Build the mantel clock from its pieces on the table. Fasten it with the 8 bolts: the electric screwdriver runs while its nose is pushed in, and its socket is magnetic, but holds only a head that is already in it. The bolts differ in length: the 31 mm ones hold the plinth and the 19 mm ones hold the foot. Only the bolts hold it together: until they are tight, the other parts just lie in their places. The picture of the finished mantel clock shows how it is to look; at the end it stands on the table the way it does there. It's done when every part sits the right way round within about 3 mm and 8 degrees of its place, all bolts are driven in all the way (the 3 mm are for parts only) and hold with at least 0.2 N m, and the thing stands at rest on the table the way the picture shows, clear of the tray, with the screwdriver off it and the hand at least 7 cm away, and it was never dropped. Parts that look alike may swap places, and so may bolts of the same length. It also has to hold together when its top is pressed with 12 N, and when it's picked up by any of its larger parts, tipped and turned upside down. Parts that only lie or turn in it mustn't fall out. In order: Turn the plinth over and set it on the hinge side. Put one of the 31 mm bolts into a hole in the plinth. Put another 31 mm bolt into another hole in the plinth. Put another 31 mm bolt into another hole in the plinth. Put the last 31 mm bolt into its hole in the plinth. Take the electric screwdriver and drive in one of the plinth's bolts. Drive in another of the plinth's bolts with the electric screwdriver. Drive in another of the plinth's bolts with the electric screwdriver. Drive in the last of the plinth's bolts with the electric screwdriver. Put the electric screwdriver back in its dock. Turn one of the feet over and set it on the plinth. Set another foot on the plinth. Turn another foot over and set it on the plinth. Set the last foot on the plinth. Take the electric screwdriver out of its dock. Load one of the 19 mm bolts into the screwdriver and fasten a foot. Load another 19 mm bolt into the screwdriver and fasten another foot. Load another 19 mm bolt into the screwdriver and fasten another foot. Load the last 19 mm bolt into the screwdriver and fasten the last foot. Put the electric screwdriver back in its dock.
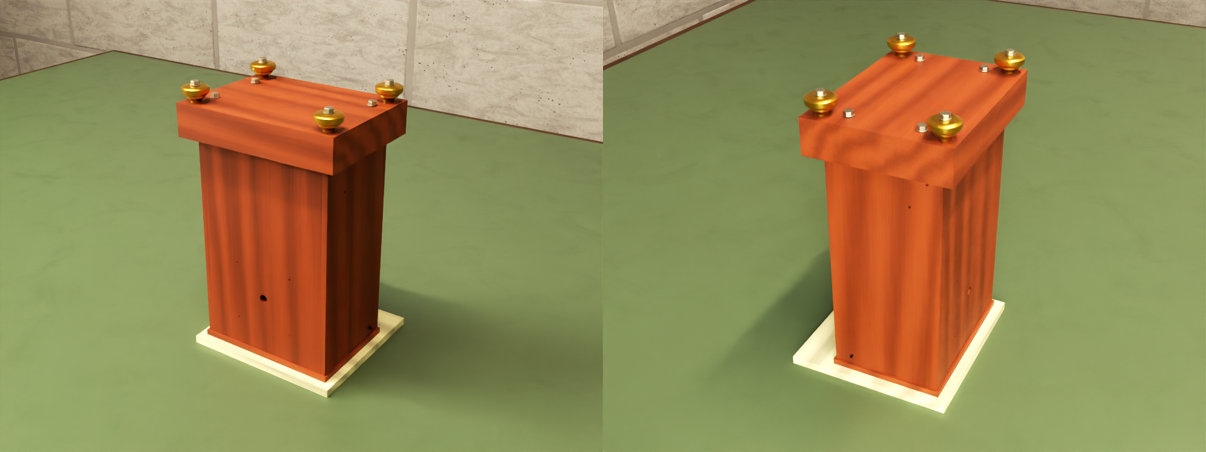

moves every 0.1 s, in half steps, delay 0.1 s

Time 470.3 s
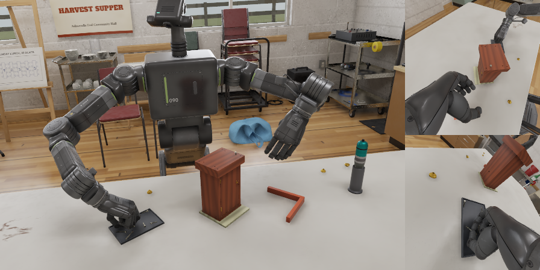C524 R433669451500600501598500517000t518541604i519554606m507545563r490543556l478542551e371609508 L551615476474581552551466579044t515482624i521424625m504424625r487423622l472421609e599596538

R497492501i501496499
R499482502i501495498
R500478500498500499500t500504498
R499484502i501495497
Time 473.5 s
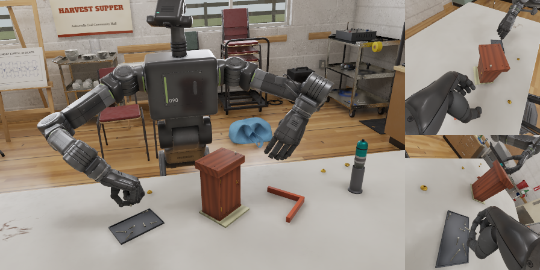C524 R441647451510598484596495526000t519541606i520554607m507545563r490543556l478542551e367605509 L551615476474581552550466579044t515482624i521424625m504424625r487423622l472421609e599596538

R548444507472486484500
R546450508474486485500
R546452508473486482500
R546454508473484482500
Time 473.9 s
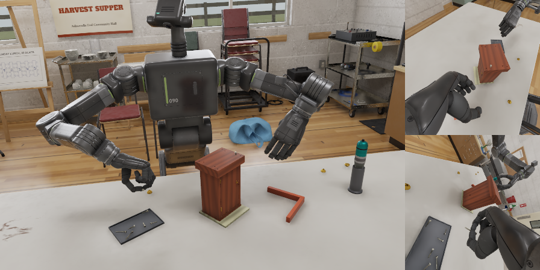C524 R453634452525590465592489539000t519541606i520554607m507545563r490543556l478542551e366604510 L551615476474581552551466579044t515482624i521424625m504424625r487423622l472421609e599596538

R546456508472484484500
R546458506472486484500
R546462506472486484500
R546462506473486482500
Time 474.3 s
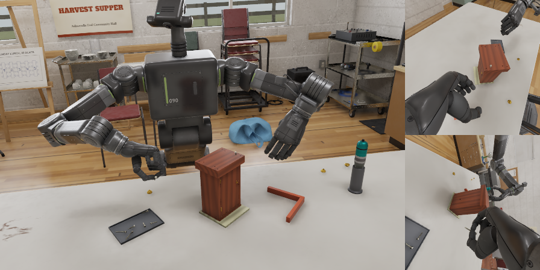C524 R462626452538579453586488550000t519541606i520554607m507545563r490543556l478542551e367605509 L551615476474581552551466579044t515482624i521424625m504424625r487423622l472421609e599596538

R546462506473486482500e514510494
R549462505472486484500
R549462505472486484500
R551464506472486484500
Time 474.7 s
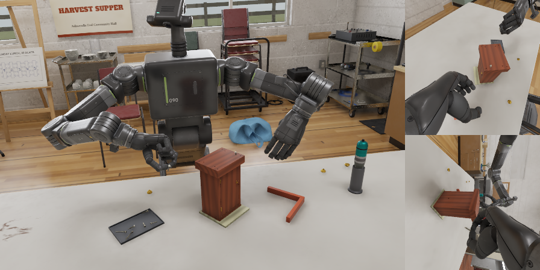C524 R473618452553563443579489561000t519541606i520554607m507545563r490543556l478542551e370607508 L551615476474581552550466579044t515482624i521424625m504424625r487423622l472421609e599596538

R555466506472486484500
R560466506472486484500
R563466505472486484500
R568468503472486484500e548518480
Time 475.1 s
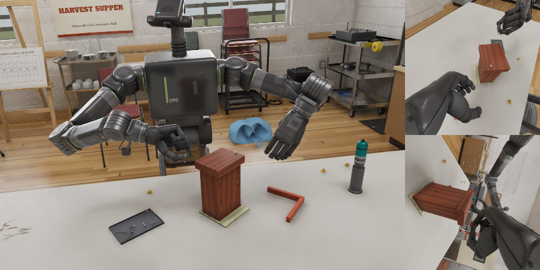C524 R488609453567541438570494572000t519541606i520554607m507545563r490543556l478542551e380613504 L551615476474581552551466579044t515482624i521424625m504424625r487423622l472421609e599596538

R576470505472486484500
R572486505476488485500
R563508505481490488500
R541524503487492491500
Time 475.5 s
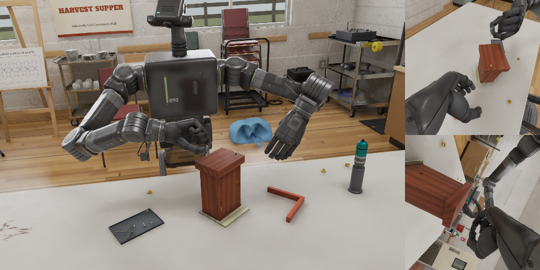C524 R502605453575525439563500578000t519541606i520554607m507545563r490543556l478542551e389616500 L551615476474581552551466579044t515482624i521424625m504424625r487423622l472421609e599596538

R516532504
R501528503496498498500
R496516503498500499500
R497506501
